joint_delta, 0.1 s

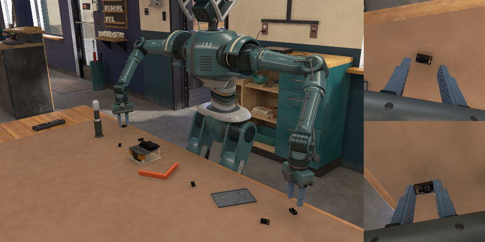R joints 54 89 -97 109 72 -50 -49, 279 -456 50, 0 0 -100, 97 -25 0, 28. L joints 75 95 -119 79 102 -48 -41, 245 636 55, 0 0 -100, 35 94 0, 43. Torso joints 455. Base. Camera 1211 1233 722, -59 -74 -33, -77 63 -3

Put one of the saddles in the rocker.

R504483512521487476633472 L493490491492511515488500 B500500500
